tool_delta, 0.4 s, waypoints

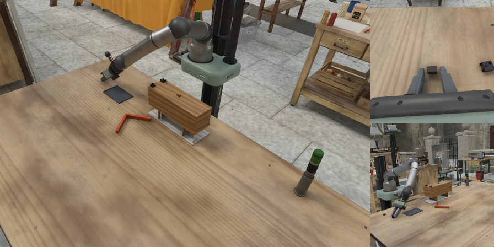R -419 841 1372, -57 71 41, 58 0 81, 30. Base. Camera 1620, 4 65 76, 100 -6 0

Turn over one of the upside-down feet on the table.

R518500486500485501500 B500500500
